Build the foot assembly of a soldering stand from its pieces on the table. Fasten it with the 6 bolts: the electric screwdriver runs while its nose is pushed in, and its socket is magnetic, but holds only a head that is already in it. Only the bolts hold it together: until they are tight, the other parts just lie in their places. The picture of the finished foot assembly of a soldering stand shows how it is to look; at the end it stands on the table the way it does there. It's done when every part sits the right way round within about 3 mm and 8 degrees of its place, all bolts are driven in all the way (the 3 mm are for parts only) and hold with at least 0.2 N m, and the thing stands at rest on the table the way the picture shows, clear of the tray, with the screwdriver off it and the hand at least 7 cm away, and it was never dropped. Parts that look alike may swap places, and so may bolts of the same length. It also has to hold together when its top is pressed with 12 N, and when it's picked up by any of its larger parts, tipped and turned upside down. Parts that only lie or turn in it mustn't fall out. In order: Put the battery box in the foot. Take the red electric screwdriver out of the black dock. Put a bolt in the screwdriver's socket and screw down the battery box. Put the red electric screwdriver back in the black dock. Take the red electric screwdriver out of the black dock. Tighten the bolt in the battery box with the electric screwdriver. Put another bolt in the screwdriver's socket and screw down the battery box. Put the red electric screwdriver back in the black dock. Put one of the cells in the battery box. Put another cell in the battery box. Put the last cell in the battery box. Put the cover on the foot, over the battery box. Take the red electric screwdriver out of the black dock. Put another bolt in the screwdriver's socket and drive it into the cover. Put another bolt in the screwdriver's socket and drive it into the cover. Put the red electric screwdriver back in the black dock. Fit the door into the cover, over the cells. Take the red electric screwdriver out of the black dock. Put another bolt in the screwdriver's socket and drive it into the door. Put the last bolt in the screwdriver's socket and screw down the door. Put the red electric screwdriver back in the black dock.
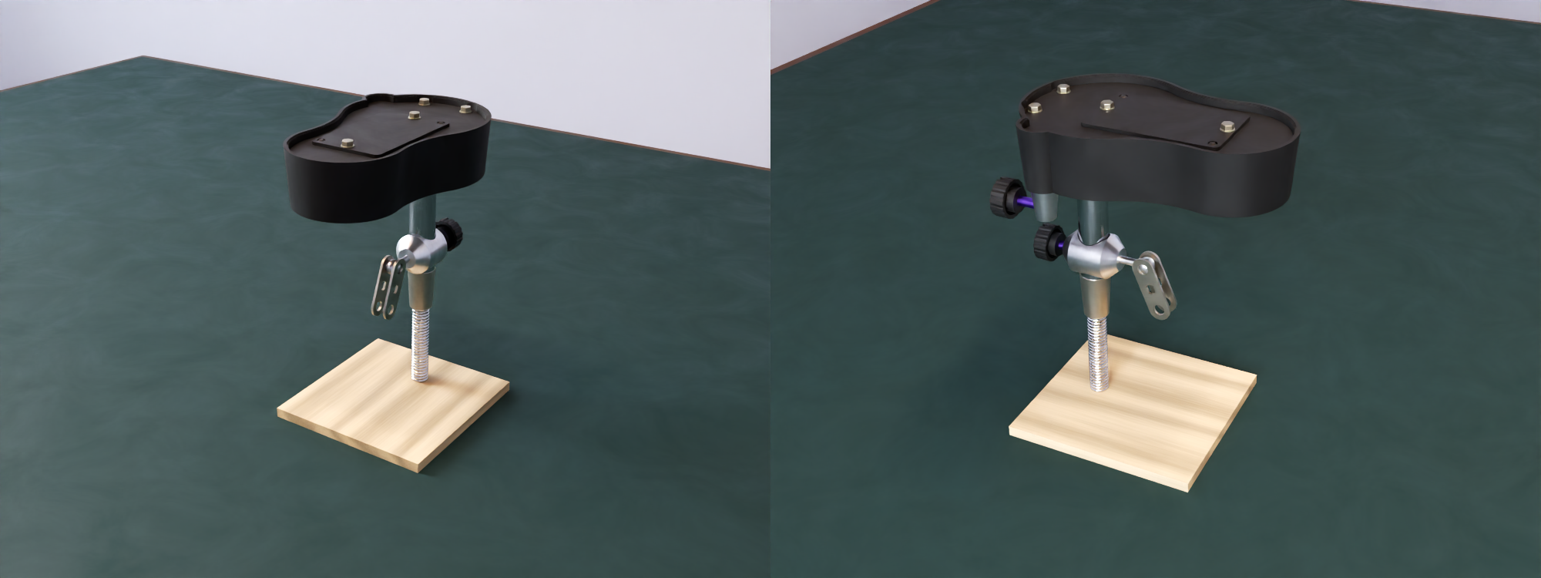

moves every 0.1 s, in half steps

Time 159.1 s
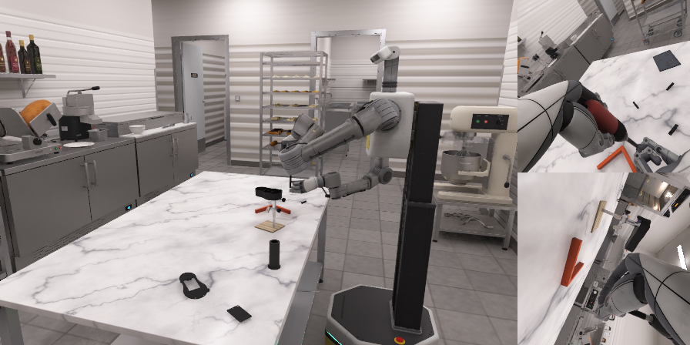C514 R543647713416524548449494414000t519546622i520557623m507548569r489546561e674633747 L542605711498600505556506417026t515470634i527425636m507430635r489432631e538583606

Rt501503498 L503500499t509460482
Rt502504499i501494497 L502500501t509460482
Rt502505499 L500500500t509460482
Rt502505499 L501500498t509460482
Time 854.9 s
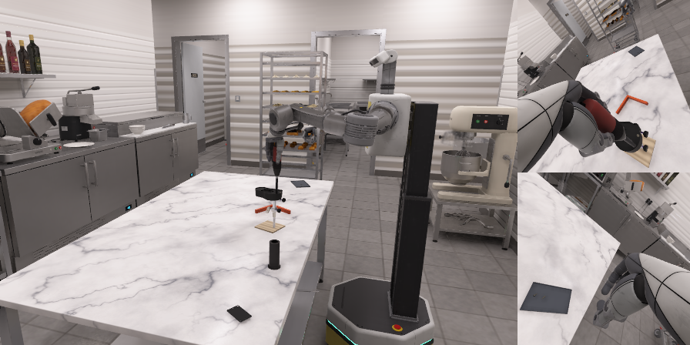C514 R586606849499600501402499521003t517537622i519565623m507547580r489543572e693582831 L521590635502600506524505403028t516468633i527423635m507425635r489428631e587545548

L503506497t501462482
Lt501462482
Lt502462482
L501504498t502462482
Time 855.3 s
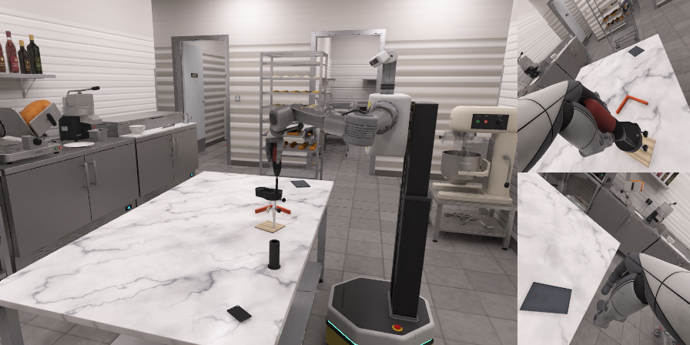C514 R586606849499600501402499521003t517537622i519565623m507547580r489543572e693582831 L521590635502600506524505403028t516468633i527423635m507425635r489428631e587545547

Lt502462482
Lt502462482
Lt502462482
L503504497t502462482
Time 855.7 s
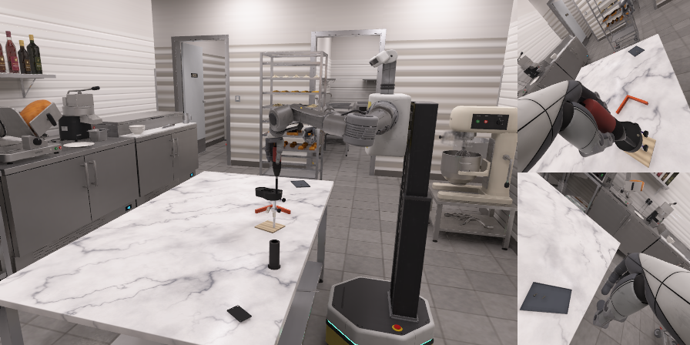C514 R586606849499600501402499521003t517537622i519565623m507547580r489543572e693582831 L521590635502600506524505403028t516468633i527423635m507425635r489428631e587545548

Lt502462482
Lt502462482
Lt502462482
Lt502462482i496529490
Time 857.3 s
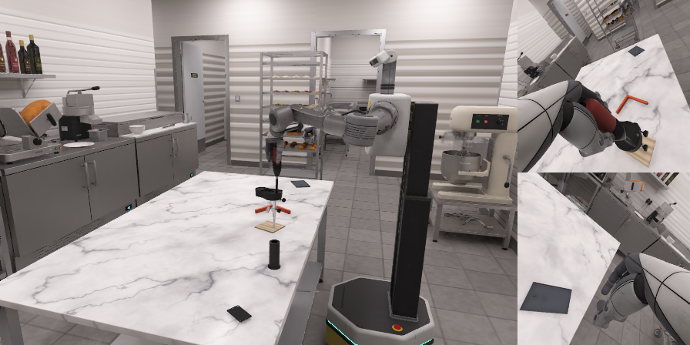C514 R586606849499600501402499521003t517537622i519565623m507547580r489543572e693582831 L521590635502600506524505403027t516468633i528423635m508425635r489428631e587545547

L503504499t503462482
Lt504462482
Lt504462482
Lt504462482
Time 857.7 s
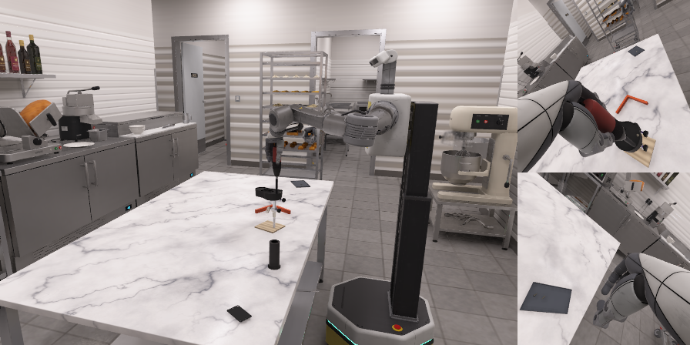C514 R586606849499600501402499521003t517537622i519565623m507547580r489543572e693582831 L521590635502600506524505403028t516468633i524422635m507425635r489428631e587545548

Lt504462482i498530489
Lt503462482
Lt503462482
Lt503462482
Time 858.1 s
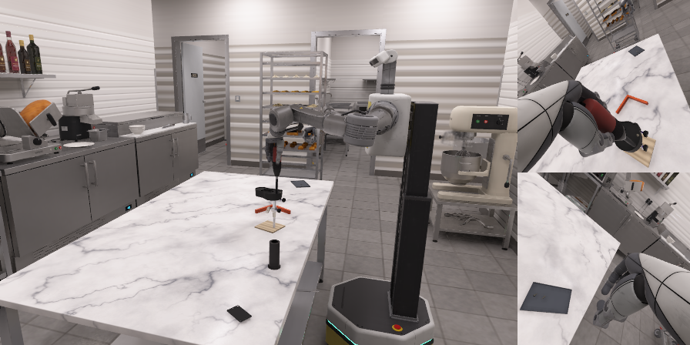C514 R586606849499600501402499521003t517537622i519565623m507547580r489543572e693582831 L521590635502600506524505403028t516468633i527423635m507425635r489428631e587545547

Lt503462482
Lt503462482
Lt503462482
L503498497t503462482
L503494497t504462482
L503488499t504462482
L503484499t504462482
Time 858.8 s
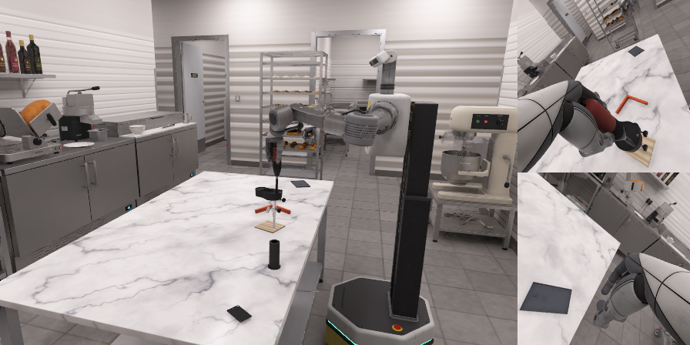C514 R586606849499600501402499521003t517537622i519565623m507547580r489543572e693582831 L521590635502600505524505403028t516468633i527423635m507425635r489428631e587545547

L503480499t504461482
L504478500t504461482
Lt504461482
Lt504461482
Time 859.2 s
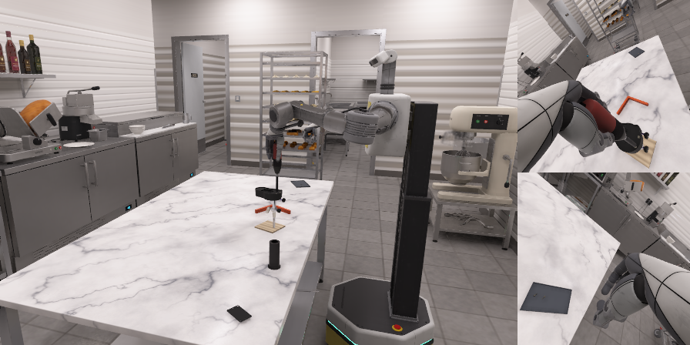C514 R586606849499600501402499521003t517537622i519565623m507547580r489543572e693582831 L521587635502600505524505403028t516468633i527423635m507425635r489428631e587543547

L501498498t504461482
Lt504461482
Lt504461482
Lt504461482
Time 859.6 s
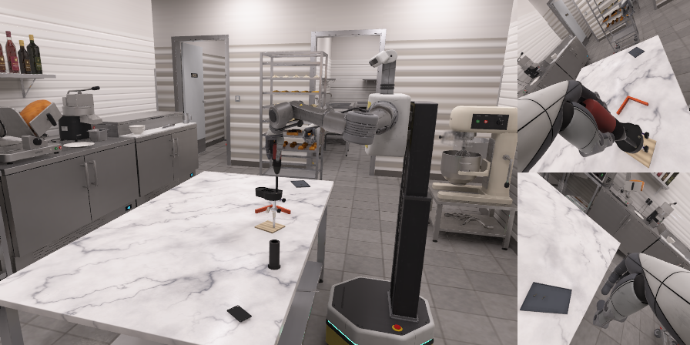C514 R586606849499600501402499521003t517537622i519565623m507547580r489543572e693582831 L521587635502600505524505403028t516468633i527423635m507425635r489428631e587543547

Lt504461482
Lt504461482
Lt504461482
Lt504461482
L503494499t504461482
L503482499t504461482
L504470500t505461482
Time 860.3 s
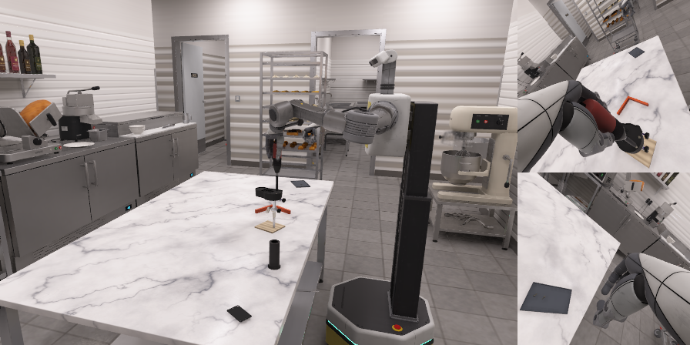C514 R586606849499600501402499521003t517537622i519565623m507547580r489543572e693582831 L521585635502600505524505403028t516468633i527423635m507425635r489428631e587543547

L504466500t505461482
L504468500t505461482
Lt505461482
L503490499t505461482
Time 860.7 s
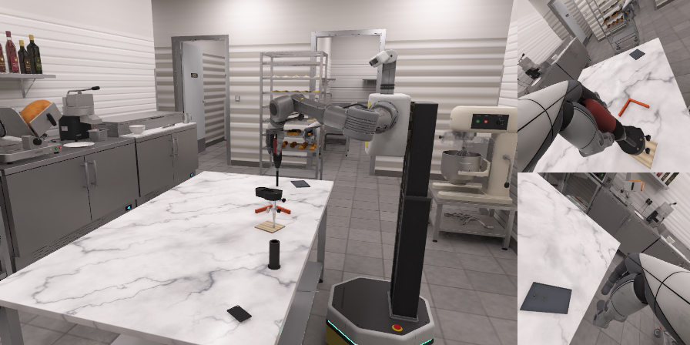C514 R586606849499600501402499521003t517537622i519565623m507547580r489543572e693582831 L521580635502600505524505403028t516468633i527423635m507425635r489428631e587540548

Lt505461482
Lt505461482
Lt505461482
Lt505461482
Lt505461482
Lt505461482
Lt505461482
Lt505461482
Lt505461482
Lt505461482
Lt505461482
Lt505461482
Lt506461482i495530489
Lt506461482
Lt506461482
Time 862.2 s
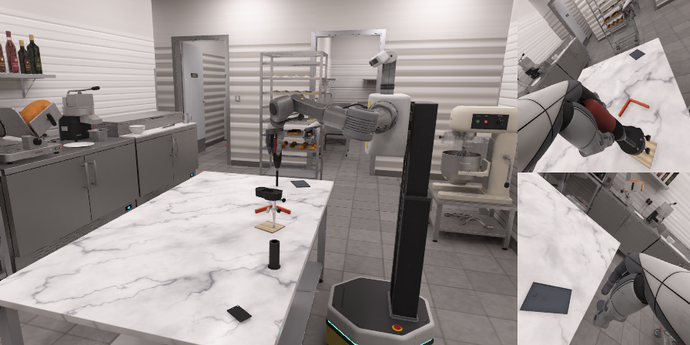C514 R586606849499600501402499521003t517537622i519565623m507547580r489543572e693582831 L521580635502600505524505403028t516468633i524422635m507425635r489428631e587540548

Lt506461482
Lt506461482
Lt505461482
Lt505461482
Lt505461482m500511496
Lt505461482
Lt505461482
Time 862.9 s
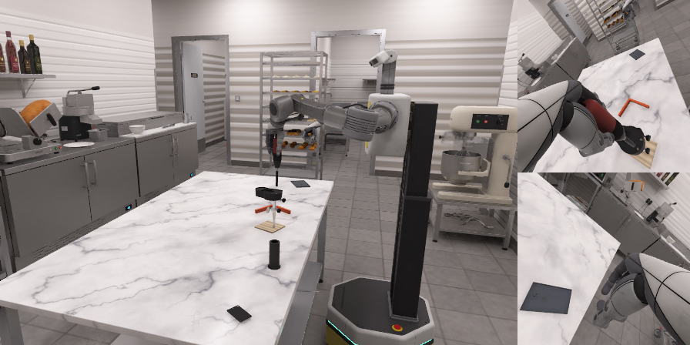C514 R586606849499600501402499521003t517537622i519565623m507547580r489543572e693582831 L521580635502600505524505403028t516468633i524422635m507425635r489428631e587540548

Lt505461482
Lt505461482
Lt505461482
L502496490502498501500t505461482
L502498477499494502500t505461482
L501498454498486504500t505461482
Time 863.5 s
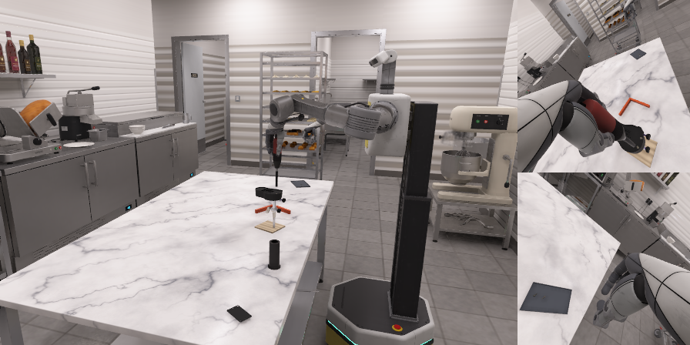C514 R586606849499600501402499521003t517537622i519565623m507547580r489543572e693582831 L521581633501600506526505404028t516468633i524422635m507425635r489428631e589539547

L502500437498478504500t505461482
L503500435498478504500t505461482e557404491
L502502446498480504500t505461482e545416498
L501502454499482502500t504461482e534472493
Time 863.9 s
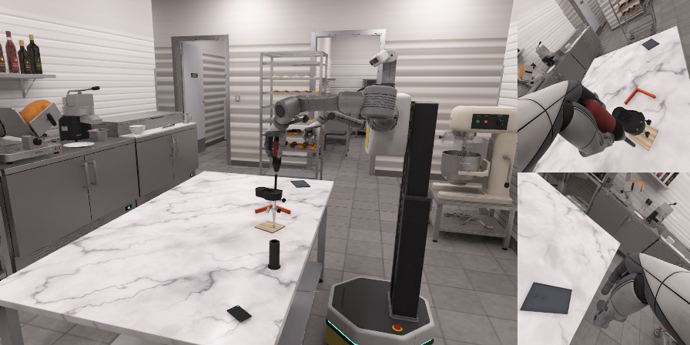C514 R586606849499600501402499521003t517537622i519565623m507547580r489543572e693581831 L520581621498600505540505408028t516468633i524422635m507425635r489428631e600522544

L501504454499484502500t504461482i498530489
L500506441499476502500t504461482
L499510420500466504500t504461482
L500514408501458503500t504462482
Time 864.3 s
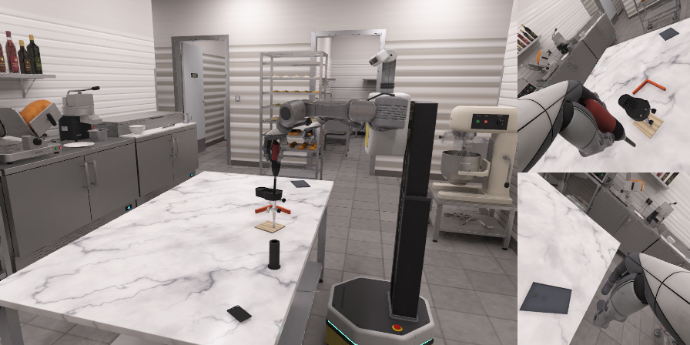C514 R586606849499600501402499521003t517537622i519565623m507547580r489543572e693581831 L519583608495600504555506417028t516468633i525423635m507425635r489428631e609534540

L501518404501452503500t504462482
L502522409499450502500t504462482
L501526410500448500500t504462482
L498526411503446499500t504462482
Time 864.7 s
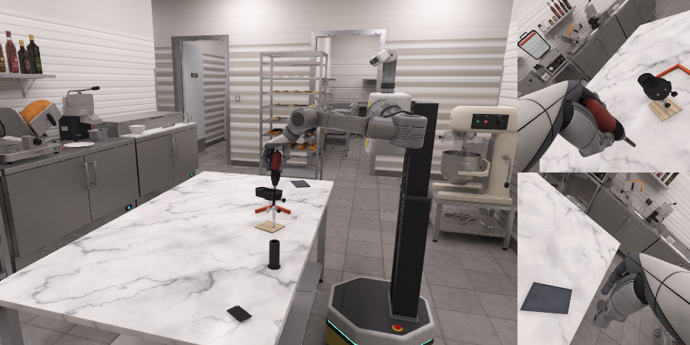C514 R586606849499600501402499521003t517537622i519565623m507547580r489543572e693581831 L519589588493600504581508442028t516468633i525423635m507425635r489428631e622546537

L498528411503444499500t504462482
L500528412500442500500t504462482
L502530413501440498500t504462482
L501530419503442499500t504462482
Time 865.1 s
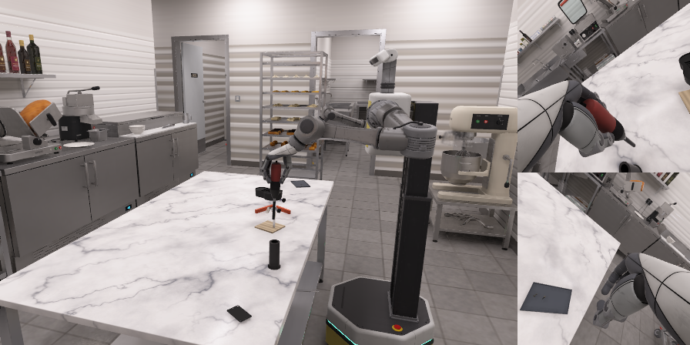C514 R586606849499600501402499521003t517537622i519565623m507547580r489543572e693581831 L519595569493600503598508480028t516468633i525423635m507425635r489428631e630553537

L502530428501446498500t504462482
L498526440501454498500t504462482
L498522451500462500500t504462482
L498516466500472500500t504462482
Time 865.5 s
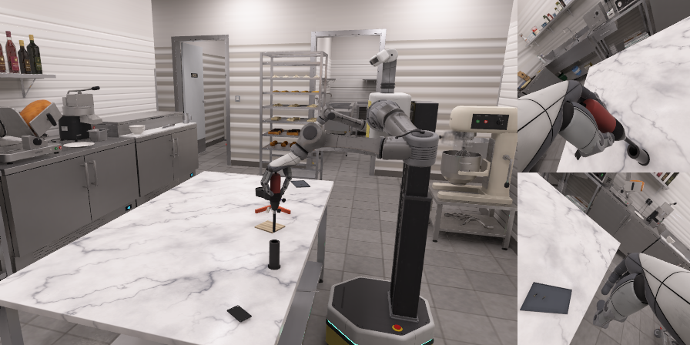C514 R586606849499600501402499521003t517537622i519565623m507547580r489543572e693581831 L518601555493600502599507514028t516468633i525423635m507425635r489428631e632559538

L501510478498480499500t504462482
L501502492t504462482
L501498498500496500500t504462482
L502496501t504462482
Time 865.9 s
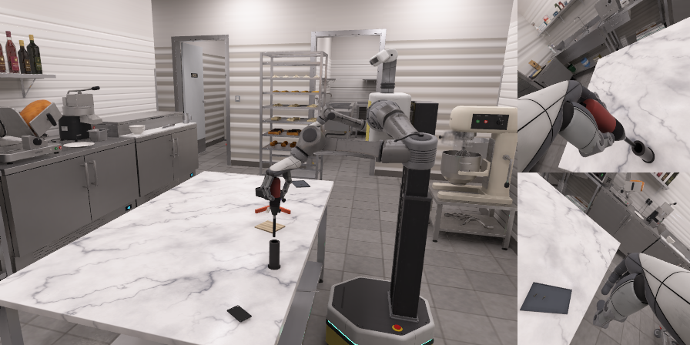C514 R586606849499600501402499521003t517537622i519565623m507547580r489543572e693581831 L518603552493600501597506523028t516468633i525423635m507425635r489428631e632561538

Lt504462482e498492499
Lt504462482
Lt504462482
Lt504462482
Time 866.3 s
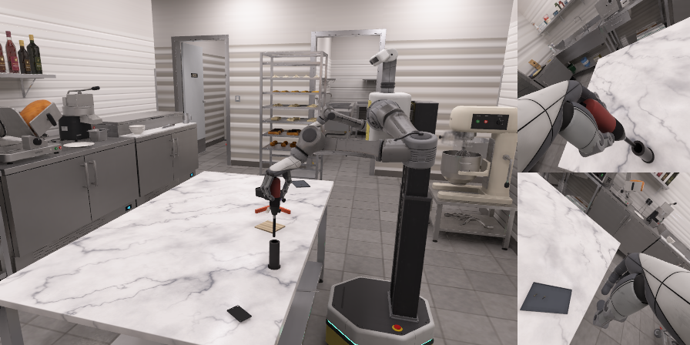C514 R586606849499600501402499521003t517537622i519565623m507547580r489543572e693581831 L518603552494600501597506523028t516468633i525423635m507425635r489428631e632560538

Lt504462482
Lt504462482
Lt504462482
Lt504462482
L504498502t504462482
L504504502t504462482
L504516502t503462482
L504532502t503462482
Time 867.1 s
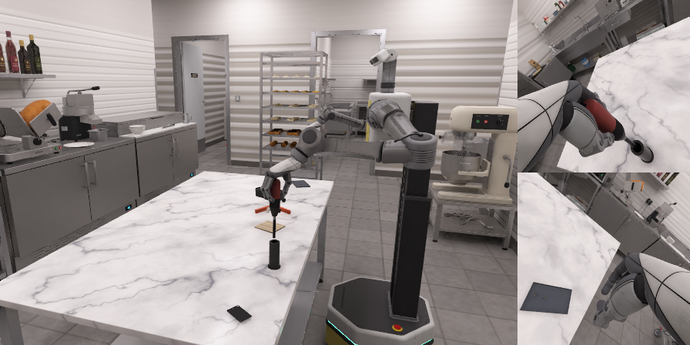C514 R586606849499600501402499521003t517537622i519565623m507547580r489543572e693581831 L518605552494600501597506523028t516468633i525423635m507425635r489428631e632561538

L504546502t503462482
L502558501502500501500t503462482
L503562499t503462482
L503562499t503462482
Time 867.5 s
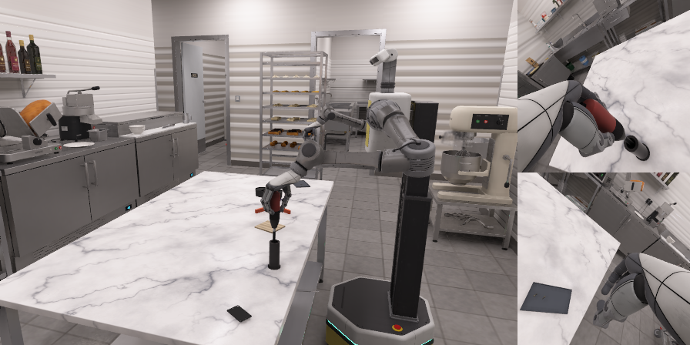C514 R586606849499600501402499521003t517537622i519565623m507547580r489543572e693581831 L518618552494600502597506524028t516468633i525423635m507425635r489428631e632568540

L502552501t503462482
L502536501t503462482
L504518502500502500500t503462482
L504504502t503462482
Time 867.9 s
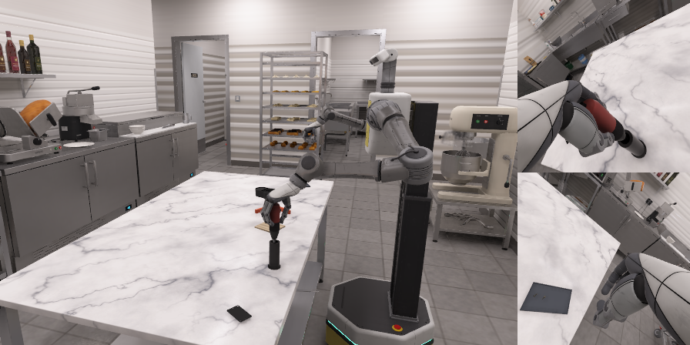C514 R586606849499600501402499521003t517537622i519565623m507547580r489543572e693581831 L518627552494600502597505523028t516468633i525423635m507425635r489428631e633574541

L504498502500500500500t503462482
Lt503462482
Lt503462482
Lt503462482
Lt503462482
Lt503462482
Lt503462482
Lt503462482
L502496501t503462482
L500498500t503462482
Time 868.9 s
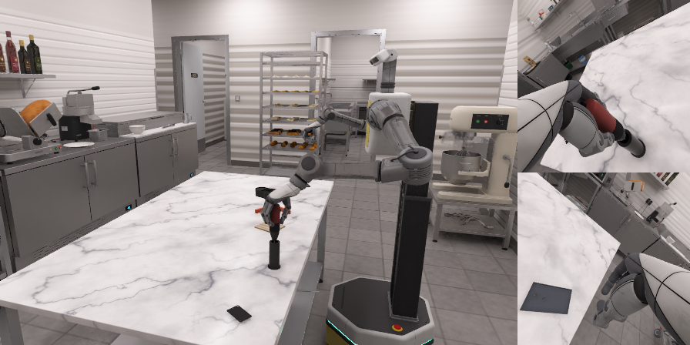C514 R586606849499600501402499521003t517537622i519565623m507547580r489543572e693581831 L518627552494600502597505523028t516468633i525423635m507425635r489428631e633574542

L500502500t503462482
L502508501t503462482
L504510500t503462482
L504512500t503462482
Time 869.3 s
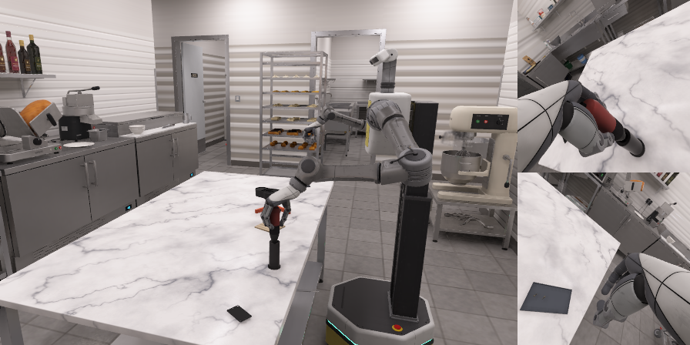C514 R586606849499600501402499521003t517537622i519565623m507547580r489543572e693581831 L518630552494600502597505523028t516468633i525423635m507425635r489428631e632575542

L504510500t503462482
L502506501t503462482
L502500501t503462482
Lt503462482
Lt503462482
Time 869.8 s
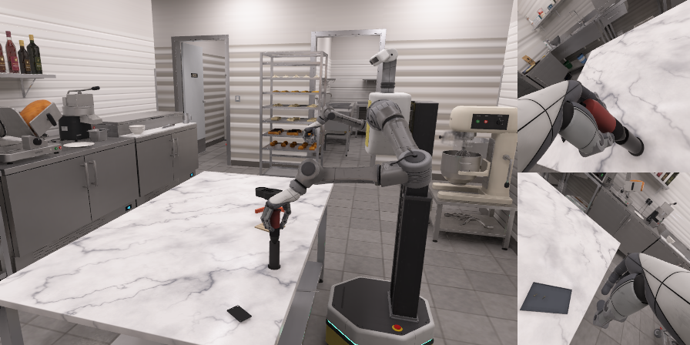C514 R586606849499600501402499521003t517537622i519565623m507547580r489543572e693581831 L518632552494600502597505523028t516468633i525423635m507425635r489428631e633577543

Lt503462482
Lt503462482
Lt503462482
L502498501t501479493i499515496m500505498
Lt500500499i500501500m500501500
Lt500501500i500499500m500499500r500499500
hold
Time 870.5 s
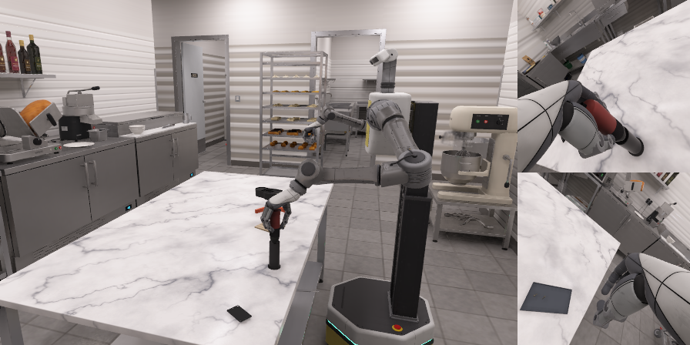C514 R586606849499600501402499521003t517537622i519565623m507547580r489543572e693581831 L518632552494600502597505523032t515471633i526421635m507424635r489427631e633577543

Lt500499500i499499500m500499500r500498500
Lt500499500m500499500r500498500
Lt499504500i500495500m500495500r500495500
Lt498512500i500491500m500491500r500491500
Lt498514500i500490500m500490500r500489500
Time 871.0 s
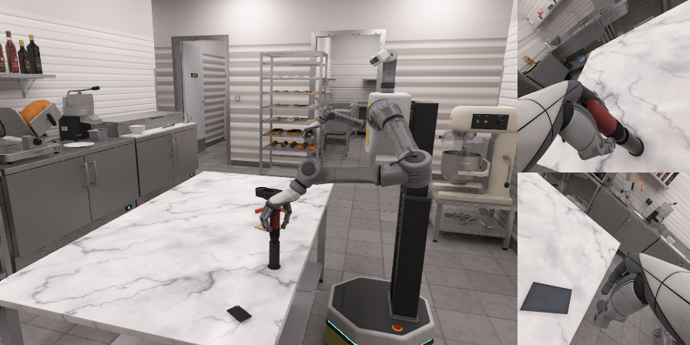C514 R586606849499600501402499521003t517537622i519565623m507547580r489543572e693581831 L518632552494600502597505523047t514478634i525413635m507416635r489419631e633577543

Lt499509500i500495500m500495500
Li500499500
Li500502500m500501500
Lt499504500i500498500m499497500r500496500
Li500498500
